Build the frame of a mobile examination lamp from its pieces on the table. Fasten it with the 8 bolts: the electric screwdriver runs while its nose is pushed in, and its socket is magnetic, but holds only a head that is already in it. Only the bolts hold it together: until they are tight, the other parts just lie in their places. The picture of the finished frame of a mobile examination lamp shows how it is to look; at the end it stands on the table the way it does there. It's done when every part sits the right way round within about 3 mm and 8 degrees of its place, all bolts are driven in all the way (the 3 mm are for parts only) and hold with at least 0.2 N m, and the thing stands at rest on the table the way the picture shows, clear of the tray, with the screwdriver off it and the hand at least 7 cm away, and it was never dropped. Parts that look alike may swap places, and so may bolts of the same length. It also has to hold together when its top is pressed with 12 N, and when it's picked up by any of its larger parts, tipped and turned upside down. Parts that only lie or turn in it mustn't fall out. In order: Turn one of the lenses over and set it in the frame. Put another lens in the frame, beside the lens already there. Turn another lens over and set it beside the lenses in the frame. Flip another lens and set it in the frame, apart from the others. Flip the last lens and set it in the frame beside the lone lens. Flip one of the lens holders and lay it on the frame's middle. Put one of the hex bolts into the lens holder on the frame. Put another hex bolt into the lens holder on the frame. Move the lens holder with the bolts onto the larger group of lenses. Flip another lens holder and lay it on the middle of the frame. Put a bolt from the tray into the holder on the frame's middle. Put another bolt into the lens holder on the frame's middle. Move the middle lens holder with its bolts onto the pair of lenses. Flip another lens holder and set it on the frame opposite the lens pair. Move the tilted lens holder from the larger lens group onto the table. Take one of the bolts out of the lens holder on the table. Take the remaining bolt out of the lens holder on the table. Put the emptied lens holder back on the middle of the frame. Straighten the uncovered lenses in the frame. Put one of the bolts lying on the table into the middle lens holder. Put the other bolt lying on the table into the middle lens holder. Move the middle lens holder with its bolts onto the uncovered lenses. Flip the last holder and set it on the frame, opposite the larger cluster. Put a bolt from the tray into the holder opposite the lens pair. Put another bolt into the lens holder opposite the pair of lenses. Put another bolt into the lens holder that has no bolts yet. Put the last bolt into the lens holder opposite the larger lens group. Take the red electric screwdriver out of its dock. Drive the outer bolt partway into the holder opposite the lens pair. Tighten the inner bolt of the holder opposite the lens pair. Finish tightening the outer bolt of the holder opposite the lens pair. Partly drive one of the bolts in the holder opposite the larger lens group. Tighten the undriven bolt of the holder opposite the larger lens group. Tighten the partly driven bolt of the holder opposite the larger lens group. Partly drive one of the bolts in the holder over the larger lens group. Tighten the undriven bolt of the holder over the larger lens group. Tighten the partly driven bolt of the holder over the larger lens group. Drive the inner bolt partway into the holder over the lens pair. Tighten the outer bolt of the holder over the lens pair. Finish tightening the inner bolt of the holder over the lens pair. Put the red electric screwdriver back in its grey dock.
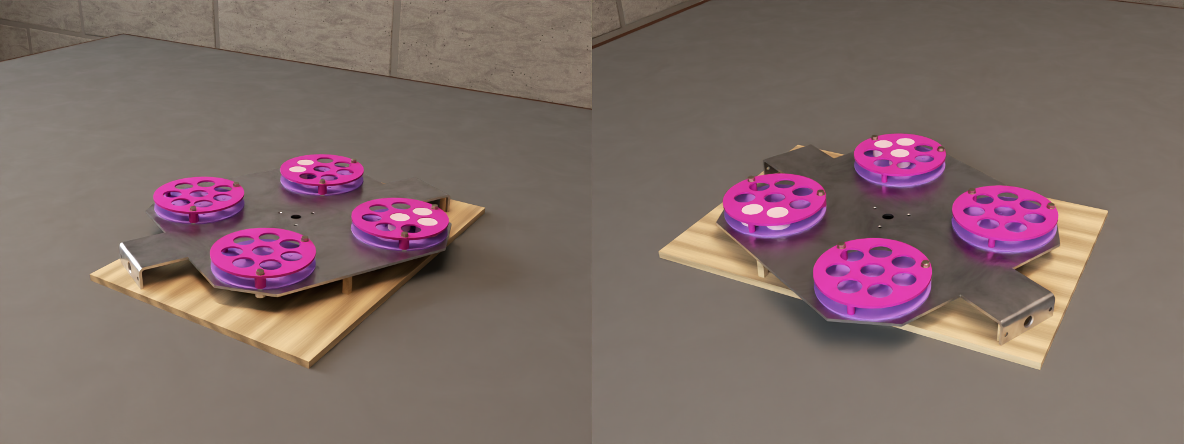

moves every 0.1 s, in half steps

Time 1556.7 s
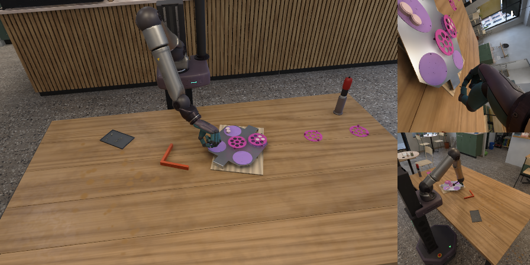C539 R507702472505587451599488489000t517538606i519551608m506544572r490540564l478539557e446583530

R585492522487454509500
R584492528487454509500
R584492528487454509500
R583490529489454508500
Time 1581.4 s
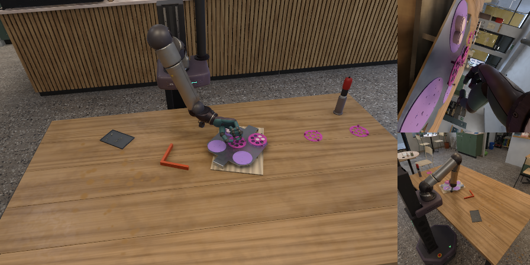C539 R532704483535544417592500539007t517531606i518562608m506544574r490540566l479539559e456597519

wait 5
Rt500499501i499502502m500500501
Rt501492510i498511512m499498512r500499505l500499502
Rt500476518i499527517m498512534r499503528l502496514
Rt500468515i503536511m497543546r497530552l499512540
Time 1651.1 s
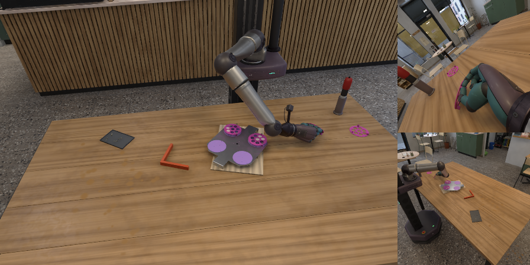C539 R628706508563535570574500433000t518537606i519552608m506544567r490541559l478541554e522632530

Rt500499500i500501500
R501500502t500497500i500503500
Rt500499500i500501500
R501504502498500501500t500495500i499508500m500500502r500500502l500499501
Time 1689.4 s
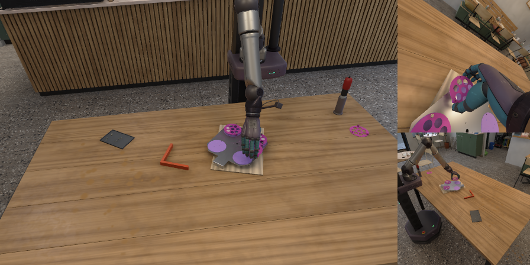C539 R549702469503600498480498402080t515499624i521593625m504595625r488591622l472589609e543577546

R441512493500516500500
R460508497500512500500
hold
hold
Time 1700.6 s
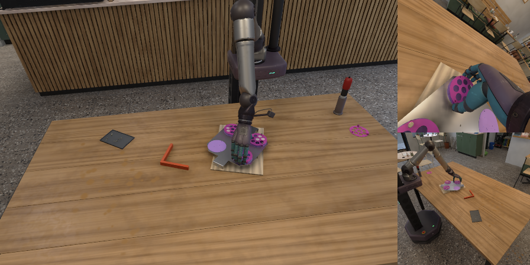C539 R540709468500600498472498404080t515499624i521593626m504595625r488591622l472589609e540583542

R500502503
R500504503
R500506503t501508501
hold
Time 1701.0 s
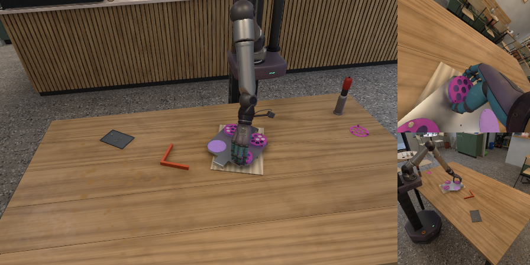C539 R540710468500600498472498404080t515499624i521593626m504595625r488591622l472589609e539583542

hold
hold
R501498502
hold
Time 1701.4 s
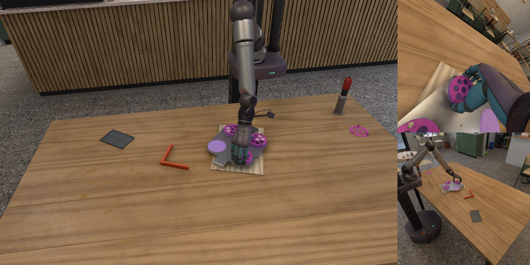C539 R540710468500600498472498404080t516499624i521593626m504595625r488591622l472589609e539584542

Rt499509501
hold
hold
hold
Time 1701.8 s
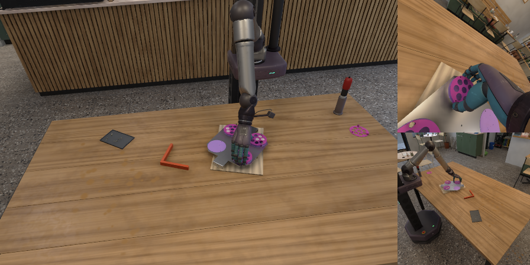C539 R540710468500600498472498404075t515502625i521591626m504594625r488591622l472589609e539583542

Rt500507500i500497500
Ri500497500m500497500
Rt500503500m500498500r500501500l500501500
Rt500499500i500499500m500501500
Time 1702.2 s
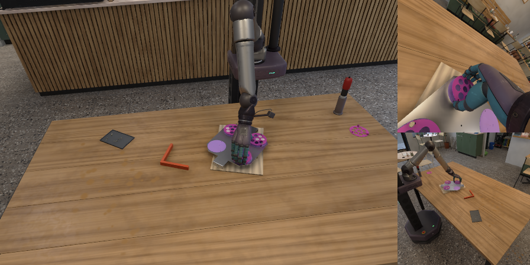C539 R540710468500600498472498404070t515506624i521590626m504591625r488591622l472589609e539583542

Rt500496500i500502500m500503500r500502500l500502499
Rt500495500i500504500m500505500r500504500l500504499
Rt500493500i500505500m500506500r500506500l500505498
Rt500489500i500510500m500509501r500509500l500510496
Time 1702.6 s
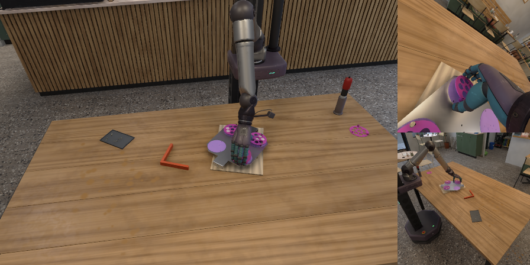C539 R540710468500600498472498404080t515500625i521594626m504596625r488595622l472593608e539583542

Rm500507500r500508500l500509496
Rt500495499r500506500
Rt500498500i500501500
hold
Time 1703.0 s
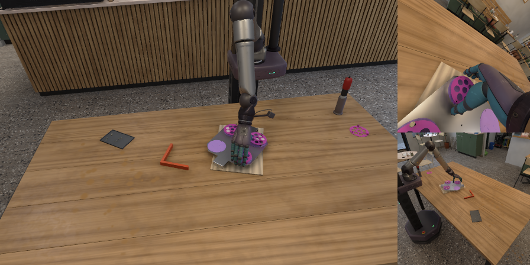C539 R540710468500600498472498404096t515491624i521602625m504603625r488604622l472602604e539583542

hold
hold
hold
hold
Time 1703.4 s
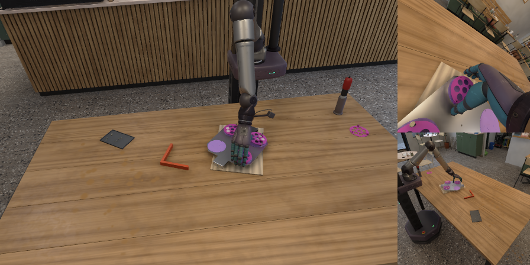C539 R540710468500600498472498404096t515491624i521603625m504603625r488604622l472602604e539583542

hold
hold
hold
hold
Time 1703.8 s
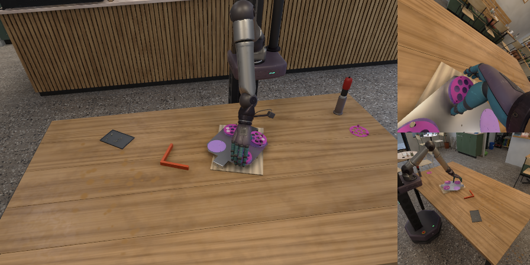C539 R540710468500600498472498404096t515491624i521603625m504603625r488604622l472602604e539583542

hold
hold
hold
hold
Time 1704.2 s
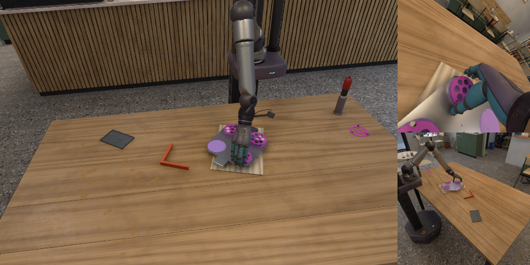C539 R540710468500600498472498404096t515491624i521603625m504603625r488604622l472602604e539583542

hold
hold
hold
hold
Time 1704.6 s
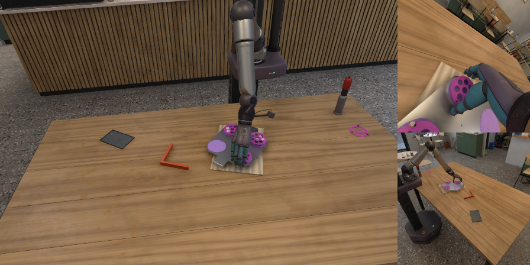C539 R540710468500600498472498404096t515491624i521603625m504603625r488604622l472602604e539583542

hold
hold
hold
hold
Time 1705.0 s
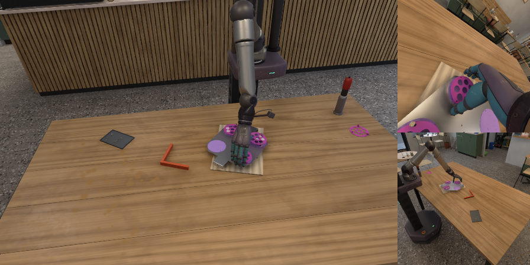C539 R540710468500600498472498404096t515491624i521603625m504603625r488604622l472602604e539583542

hold
hold
hold
hold
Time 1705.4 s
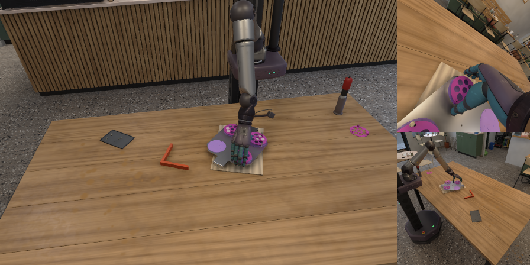C539 R540710468500600498472498404096t515491624i521603625m504603625r488604622l472602604e539583542

hold
hold
hold
hold
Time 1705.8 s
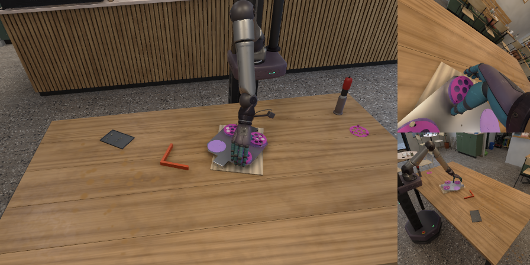C539 R540710468500600498472498404096t515491624i521603625m504603625r488604622l472602604e539583542

hold
hold
hold
hold
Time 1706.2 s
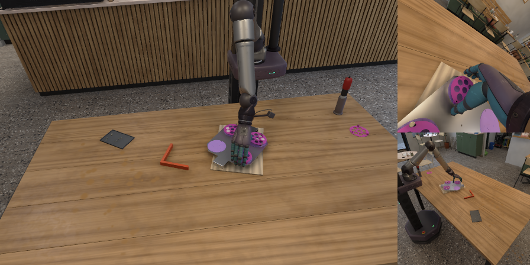C539 R540710468500600498472498404096t515491624i521603625m504603625r488604622l472602604e539583542

hold
hold
hold
hold
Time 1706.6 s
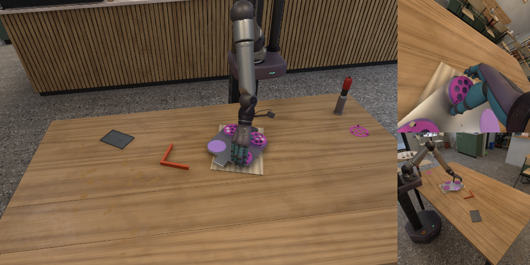C539 R540710468500600498472498404096t515491624i521603625m504603625r488604622l472602604e539583542

hold
hold
hold
hold
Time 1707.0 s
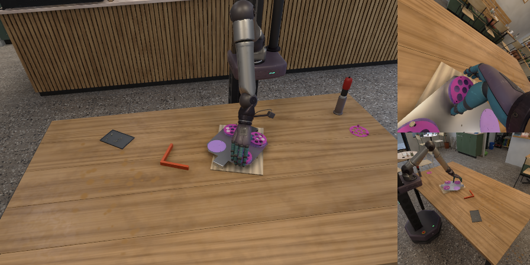C539 R540710468500600498472498404096t515491624i521603625m504603625r488604622l472602604e539583542

hold
hold
hold
hold
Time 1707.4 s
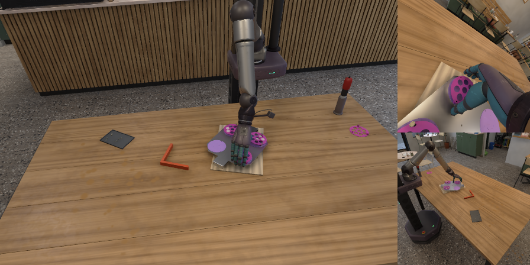C539 R540710468500600498472498404096t515491624i521603625m504603625r488604622l472602604e539583542

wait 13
R500496503
R500490503
R498480501
R498468501i500499500m500499500r500499500
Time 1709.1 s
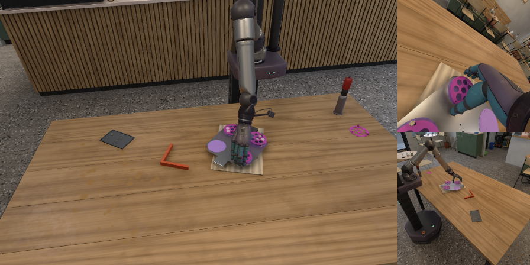C539 R540709468500600498472499404096t515491624i521603625m504603625r488604622l472602604e540583542

R497462500
R497462502500500497500t500501500m500499500r500499500l500499500
R494470502
R494478502499502496500t500501500i500499500m500499500r500499500
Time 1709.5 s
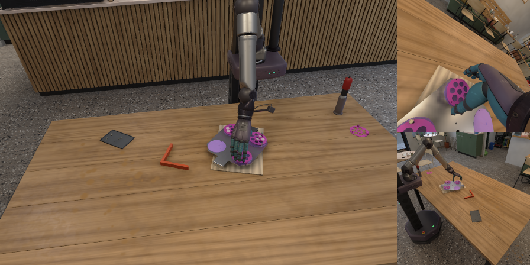C539 R540703468501600499472499404096t515492624i521602625m504602625r488603622l472601604e544578544

R492490503l500498501
R495498504499502496500
hold
hold
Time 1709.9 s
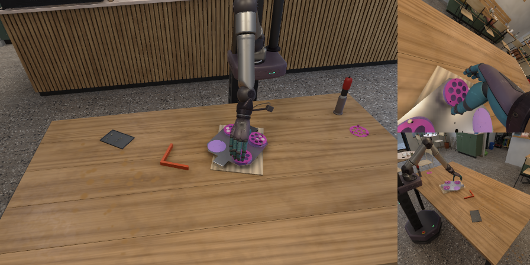C539 R539703468503600498471499404094t515492624i521601625m504602625r488602622l472599605e542578545

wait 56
R500500503
R500506503
R500514503
R500522503
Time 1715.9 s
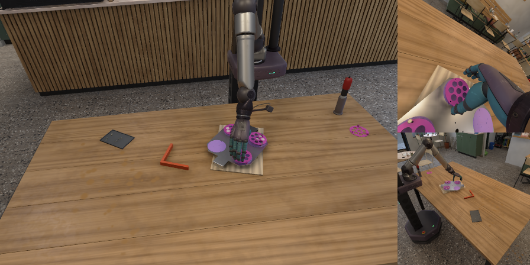C539 R539704469503600498471499404094t515492624i521601625m504602625r488602622l472599605e541579545

R498526501497500500500
R498528501
R500526500
R500520500
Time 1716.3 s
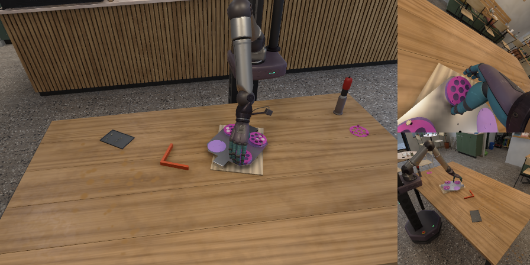C539 R539708468503600497471498404094t515492624i521601625m504602625r488602622l472599605e536582544

R501514502
R500508503
hold
hold
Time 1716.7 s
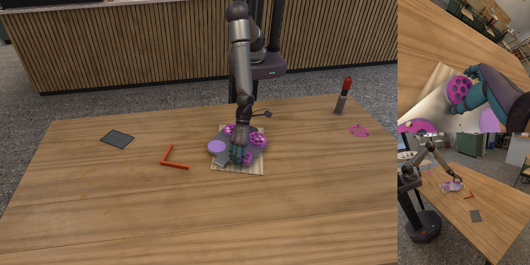C539 R539710468503600497471498404094t515492624i521601625m504602625r488602622l472599605e535584543

hold
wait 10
Rt500507500i500494500m500489500r500490500l500494503
Rr500489500
Rt500506500i500495500m500494500r500496500
